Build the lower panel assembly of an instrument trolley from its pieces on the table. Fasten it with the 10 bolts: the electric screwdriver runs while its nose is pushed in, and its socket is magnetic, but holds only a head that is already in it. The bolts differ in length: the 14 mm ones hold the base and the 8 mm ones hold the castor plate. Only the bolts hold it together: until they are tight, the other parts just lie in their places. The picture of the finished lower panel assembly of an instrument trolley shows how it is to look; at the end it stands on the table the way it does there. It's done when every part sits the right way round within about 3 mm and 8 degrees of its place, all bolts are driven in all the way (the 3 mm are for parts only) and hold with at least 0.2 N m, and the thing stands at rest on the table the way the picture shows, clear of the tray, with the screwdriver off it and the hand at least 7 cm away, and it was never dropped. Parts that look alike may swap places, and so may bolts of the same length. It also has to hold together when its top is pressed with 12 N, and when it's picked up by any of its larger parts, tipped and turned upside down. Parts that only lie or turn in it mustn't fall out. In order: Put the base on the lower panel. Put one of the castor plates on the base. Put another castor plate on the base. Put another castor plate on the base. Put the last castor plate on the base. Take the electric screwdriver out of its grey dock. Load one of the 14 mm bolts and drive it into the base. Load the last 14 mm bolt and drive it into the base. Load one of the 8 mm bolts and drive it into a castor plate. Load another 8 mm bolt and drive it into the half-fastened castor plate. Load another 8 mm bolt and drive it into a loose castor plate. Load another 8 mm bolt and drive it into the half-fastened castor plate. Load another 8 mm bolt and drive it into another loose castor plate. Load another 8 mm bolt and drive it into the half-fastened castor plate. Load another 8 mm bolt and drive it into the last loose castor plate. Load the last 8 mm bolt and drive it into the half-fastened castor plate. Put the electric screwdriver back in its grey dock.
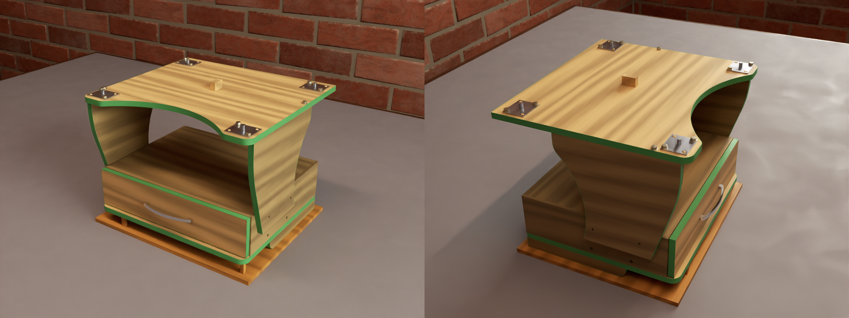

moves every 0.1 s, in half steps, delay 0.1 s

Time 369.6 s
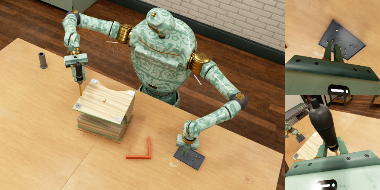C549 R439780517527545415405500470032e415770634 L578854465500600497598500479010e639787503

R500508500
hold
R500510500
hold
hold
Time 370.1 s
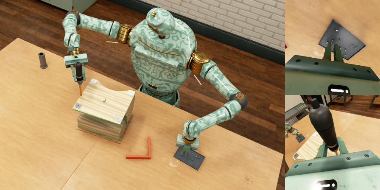C549 R439780517527545415405500470032e415770634 L578854465500600497598500479010e639787503

hold
R500510500
hold
hold
R500510500
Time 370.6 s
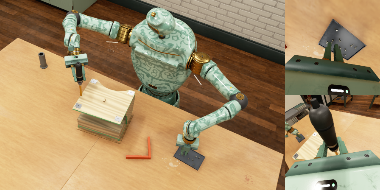C549 R439780517527545415405500470032e415771634 L578854465499600497598500479010e639787503

hold
R500510500
hold
hold
R500510500
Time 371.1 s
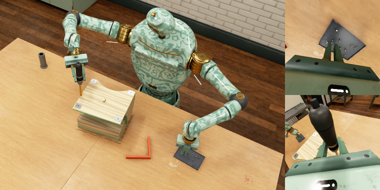C549 R439780517527545415405500470032e415771634 L578854465500600497598500479010e639787503

hold
R500510500
hold
R500512500
hold
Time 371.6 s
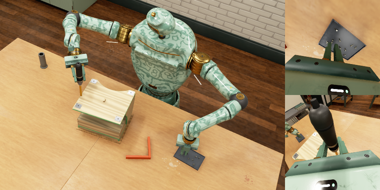C549 R439780517527545415405500470032e415771634 L578854465499600497598500479010e639787503

R500510500
hold
hold
R500510500
hold
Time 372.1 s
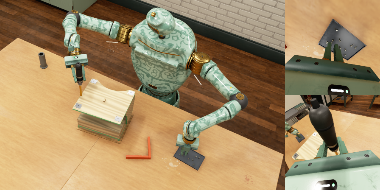C549 R439780517527545415405500470032e415771634 L578854465500600497598500479010e639787503

hold
R500510500
hold
R500510500
hold
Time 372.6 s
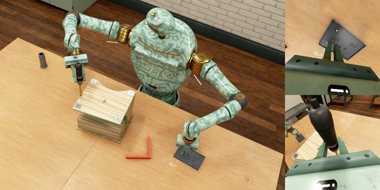C549 R439781517527545415405500470032e415771634 L578854465499600497598500479010e639787503

R500510500
hold
R500510500
hold
R500510500
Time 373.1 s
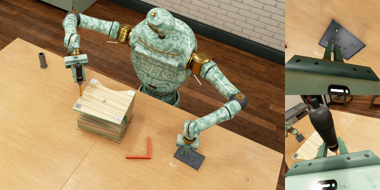C549 R439781517527545415405500470032e415771634 L578854465499600497598500479010e639787503

hold
R500510500
hold
R500512500
R500510500
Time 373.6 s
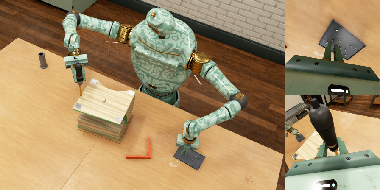C549 R439781517527545415405500470032e415771634 L578854465499600497598500479010e639787503

hold
hold
hold
hold
hold
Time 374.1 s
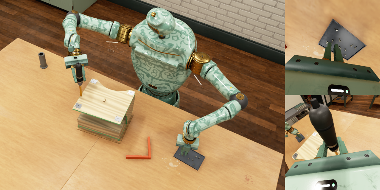C549 R439781517527545415405500470032e415771634 L578854465499600497598500479010e639787503

Re484648443
Le500500500
Re491622459
hold
hold
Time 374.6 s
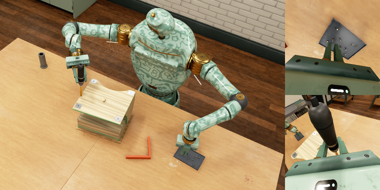C549 R440781517527546415405498469032e413783628 L578854465499600497598500479010e639787503

hold
hold
hold
hold
hold
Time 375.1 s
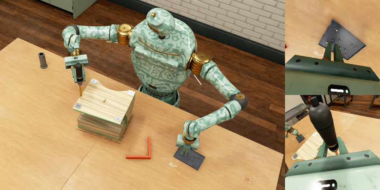C549 R439781517527544414405500470031e413790627 L578854465499600497598500479010e639787503

R499504504
R499498504
R499486501
R504478501506498500500
R521470500504494501500
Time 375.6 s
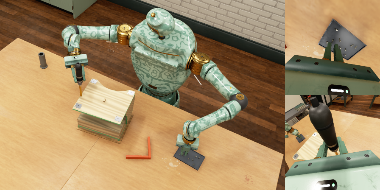C549 R439780517527545415405501470031e413789626 L578854465500600497598500479010e639787503

R545468498501490501500
R572472489500484500500
R591474485500478500500
R601474486500474500500
R606474488500472500500
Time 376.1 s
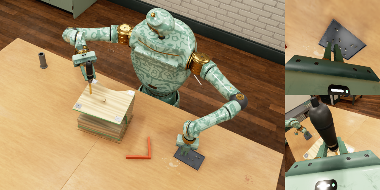C549 R455773515538547421410501457031e414786616 L578854465500600497598500479010e639787503

R604474489500472500500
R604476489500474500500
R603474488499474499500
R603472488499474499500
R596472489499476499500
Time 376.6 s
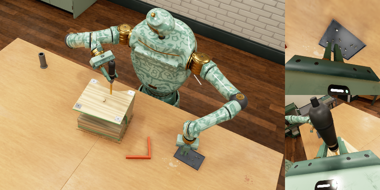C549 R483766511557547433423501436031e418782598 L578854465500600497598500479010e639787503

R580474492499480499500
R552482496499486499500
R528490499
R510496501499498499500
hold
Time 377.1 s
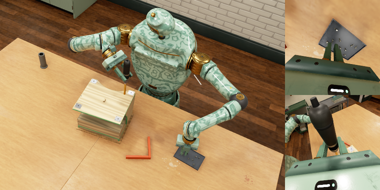C549 R498762509565547440432501427031e425779586 L578854465500600497598500479010e639787503

hold
hold
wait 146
L500498500500500500503
L500500500500500500503
L500500497500500500494
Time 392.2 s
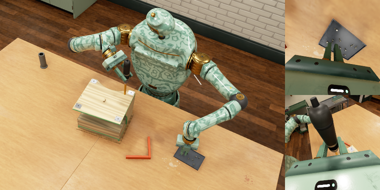C549 R498762509565546440432501427031e425779586 L578854465500600497598500479013e639787503

L500502494503502500500
L497502492504502498495
L497502492504502498500
L497502492503502500500
L498500493
